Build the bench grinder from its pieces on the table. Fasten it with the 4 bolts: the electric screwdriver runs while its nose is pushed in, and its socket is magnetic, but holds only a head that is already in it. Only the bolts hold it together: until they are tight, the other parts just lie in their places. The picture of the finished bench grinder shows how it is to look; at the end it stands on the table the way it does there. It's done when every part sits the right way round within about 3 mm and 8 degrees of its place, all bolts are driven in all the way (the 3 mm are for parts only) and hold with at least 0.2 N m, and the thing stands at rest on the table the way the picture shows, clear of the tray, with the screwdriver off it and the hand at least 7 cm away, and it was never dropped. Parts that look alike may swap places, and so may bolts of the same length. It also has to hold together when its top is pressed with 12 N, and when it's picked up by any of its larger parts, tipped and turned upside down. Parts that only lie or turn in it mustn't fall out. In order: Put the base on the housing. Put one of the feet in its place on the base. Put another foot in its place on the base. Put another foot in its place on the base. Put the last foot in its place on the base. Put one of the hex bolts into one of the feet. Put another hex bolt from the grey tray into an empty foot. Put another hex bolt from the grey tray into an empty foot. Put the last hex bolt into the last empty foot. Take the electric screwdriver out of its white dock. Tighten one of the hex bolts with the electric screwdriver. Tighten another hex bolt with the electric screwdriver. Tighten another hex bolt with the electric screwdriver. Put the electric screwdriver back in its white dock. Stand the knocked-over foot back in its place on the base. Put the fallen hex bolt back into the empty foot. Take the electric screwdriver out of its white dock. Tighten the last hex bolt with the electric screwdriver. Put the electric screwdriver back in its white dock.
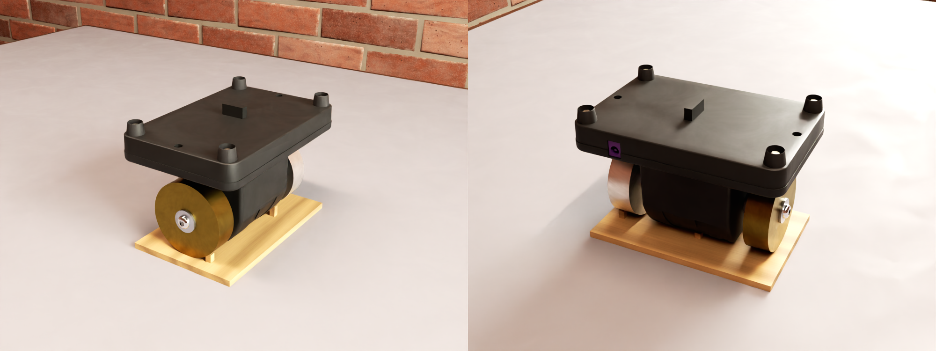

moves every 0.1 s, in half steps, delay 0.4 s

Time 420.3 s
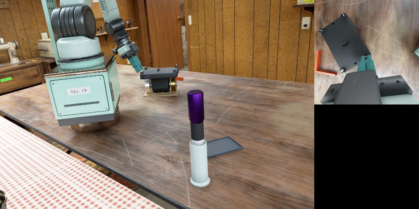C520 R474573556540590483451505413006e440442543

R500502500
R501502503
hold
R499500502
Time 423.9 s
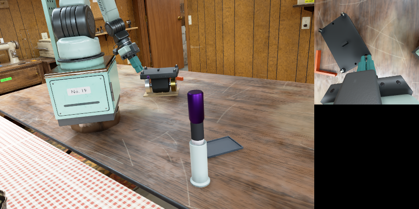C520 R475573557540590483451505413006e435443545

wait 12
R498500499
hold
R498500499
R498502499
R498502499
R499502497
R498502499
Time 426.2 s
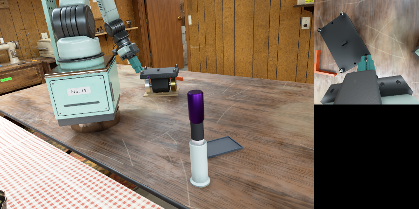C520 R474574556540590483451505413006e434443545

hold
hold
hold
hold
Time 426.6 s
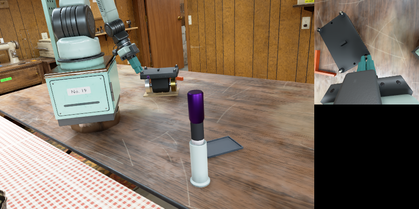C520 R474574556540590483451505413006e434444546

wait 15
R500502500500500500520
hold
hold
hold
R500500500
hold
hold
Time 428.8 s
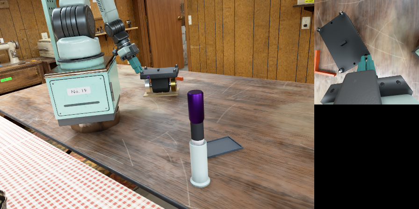C520 R474574556540590483451505413013e434444546

hold
hold
hold
hold
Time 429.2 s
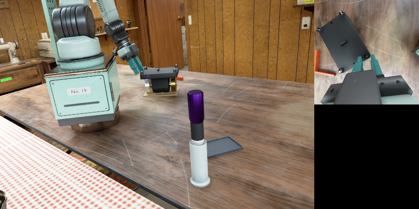C520 R474574556540590483451505413026e434444546

hold
hold
hold
hold
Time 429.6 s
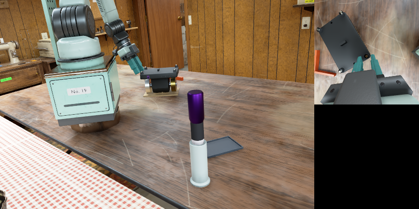C520 R474574556540590483451505413026e434444546

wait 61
R500494500
R500486500
R510478495502504501534
R525470487502510501500
R544472474501520503500
R565478462503530505500
R580482454504534506500
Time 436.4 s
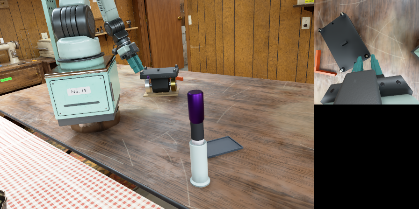C520 R474572556540590483451505413026e434443545

R583484451504536506500
R583484451504536506500
R581484451505536504500
R578486447505536504500
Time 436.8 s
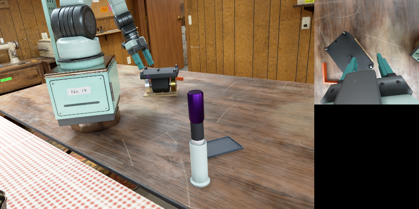C520 R485567550534591479437506423060e443438538

R573488444505534504500
R566486437505534504500
R564484430505534504500
R557484426506532502500e542496446
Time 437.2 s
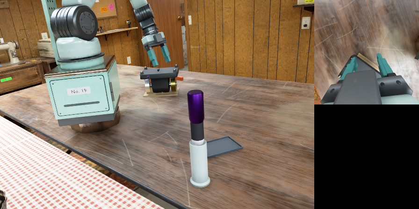C520 R504563539524594474418505443060e458437530

R550488422506532502500
R549488419506532502500
R550486417506534502500
R550484417506534500500
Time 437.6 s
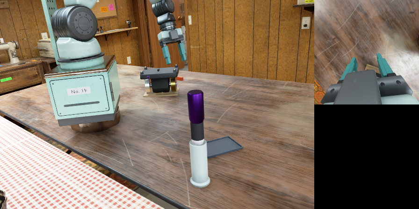C520 R518560525514595473406504466060e469436521

R546486416504532499500
R537488417504530501500
R532488414506530502500
R527486410506530500500
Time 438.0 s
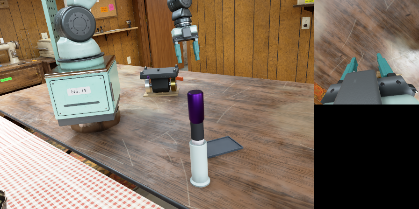C520 R528558509507596475401504488060e477435509

R521486404505530497500
R514488406505530497500
R510488404504530499500
R509490408504530499500
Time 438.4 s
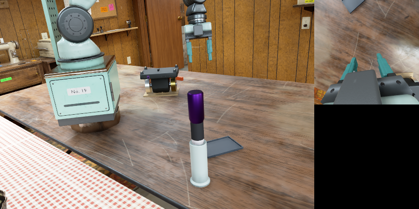C520 R537554488500598478401503515060e483436499

R507492406505530497500e510504444
R505490405505530497500
R501488406505528497500
R495486404505528497500
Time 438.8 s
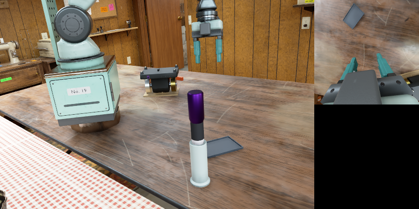C520 R540551468496598483407503537060e485436489

R492488407505528497500
R487490410505528497500
R478492411503528497500
R470490410503528497500
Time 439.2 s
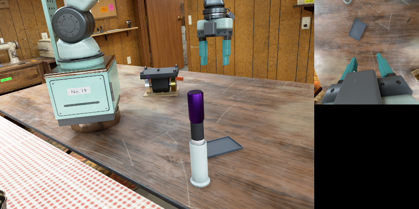C520 R541549447495599488418503557060e487437477

R465488413503528497500
R462486410503528497500
R461486412504526495500
R457488411504526495500
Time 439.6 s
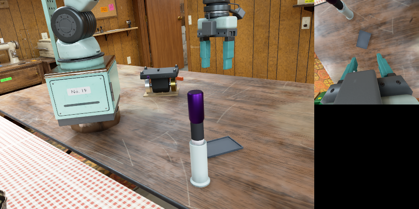C520 R538547427495600492432502573060e487438467

R459488413503526497500
R461490414501526496500
R460490416501526496500e484510451
R466494424503524497500
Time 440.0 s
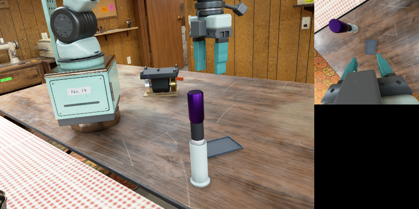C520 R529544408497600497448501585060e484439458

R474504443503518497500
R484510465501510498500
R494512487
R499510497
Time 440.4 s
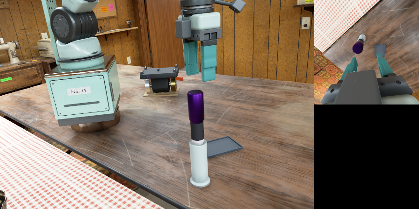C520 R521542389499600499466501594060e481441448

R500506500
hold
hold
hold
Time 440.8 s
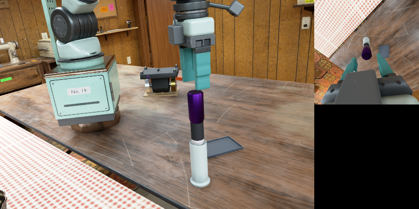C520 R518543383500600500472500596060e481443442

R500500500500502500500
hold
R500500500500500500500
hold
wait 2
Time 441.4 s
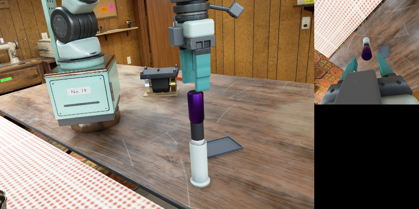C520 R518544383500600500473500596060e481443442

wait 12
R500502500
R500506500
R499520502
R497536501
R497554501
R497570501
R497570501
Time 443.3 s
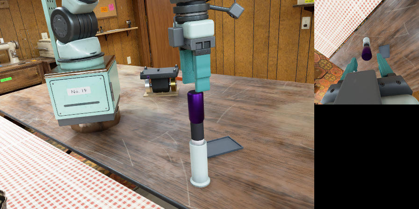C520 R518545383500600500473500596060e481444442

R498558499
R501542498
R503524499
R502512501
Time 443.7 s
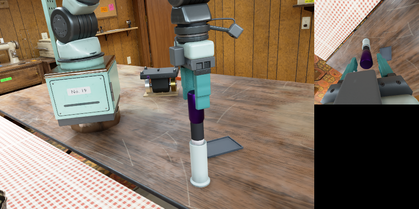C520 R518556383500600500473500596060e484448439

R500504500
hold
R500500500500500500460
R500500500500500500460
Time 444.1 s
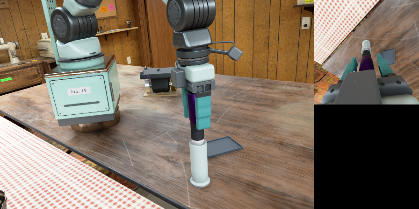C520 R517565383500600500473500596060e487453436

R500500500500500500460
R500500500500500500460
R500500500500500500465
hold
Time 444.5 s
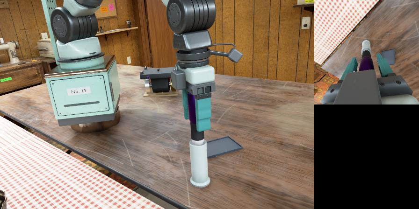C520 R517566383500600500473500596055e487453436

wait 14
R499498502
R499490502
R499476502
R502452501
R500434500
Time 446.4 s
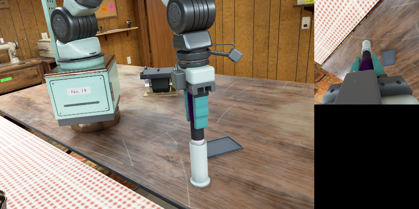C520 R518566383500600500473500596035e487453436

R499420497
R498416499
R498416506500498500500
R498424514
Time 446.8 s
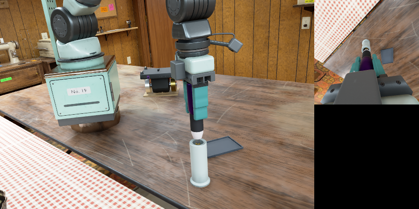C520 R518559383500600500473500596035e486451438

R498434527500496500500
R499446542500492500500
R501462555500488500500
R501474570502486501500e471466539
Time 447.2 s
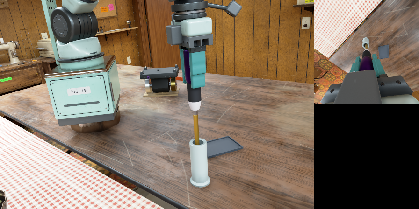C520 R517543384500600500472500596035e481443443

R499484582502486501500
R502490591500484500500
R502496597500482500500
R500498597500482500500
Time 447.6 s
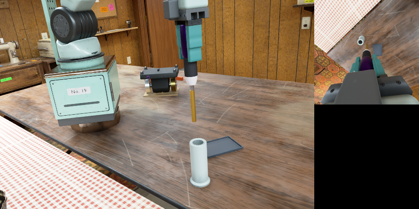C520 R517531394500600500465500594035e475435452

R502496593500484500500
R501494595502484501500
R498494596502482501500
R498494596500482500500
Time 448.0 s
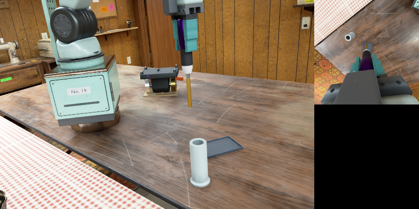C520 R517530414500600500454500589035e468428462

R498496598500482500500
R498496596500484500500
R499492594500484500500
R499492594502482501500
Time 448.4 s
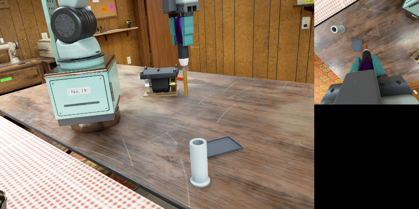C520 R517529435500600500443500582035e461424470

R499494594502482501500
R500494592500482500500
R500494597500482500500
R500494597502484501500
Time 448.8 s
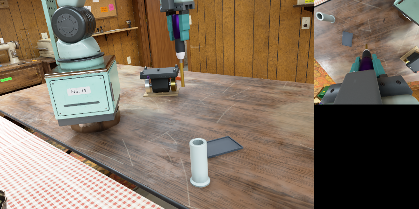C520 R516528456500600499433501574035e455421477

R501494595502484501500
R502494597500482500500
R500494597500482500500
R500494599502482501500
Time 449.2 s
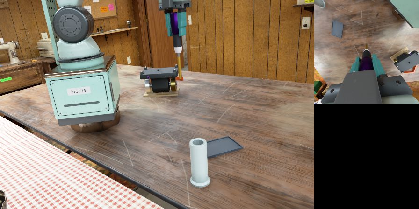C520 R516527477500600499423501564035e451420481

R500494599502482501500
R500492599500484500500
R498494596500484500500
R498496596500482500500
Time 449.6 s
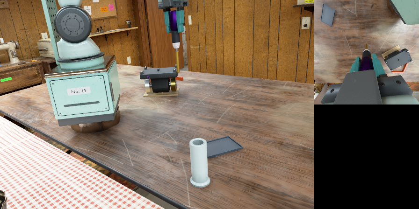C520 R516526498500600499415500553035e451420485

R499494594501482498500
R498492596503482499500
R499492594502482501500
R500496590500484500500
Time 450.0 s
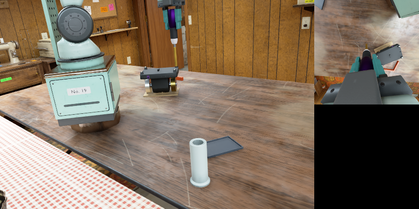C520 R515525520500600499409500542035e454421490

R501502568500488500500e528514524
R500506544502492501500
R500508519
R500506506
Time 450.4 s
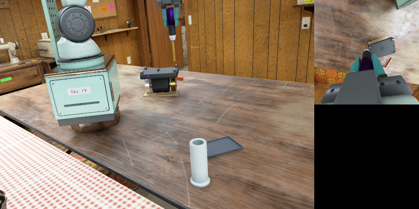C520 R515524541500600500404500529035e459423497

hold
hold
hold
hold
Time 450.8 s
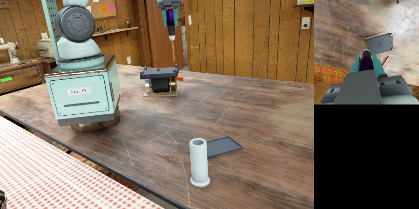C520 R515526549500600500403500524035e463426501

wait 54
R498500499
R498504499
R500506500
R500508500
R500508500
R500510500
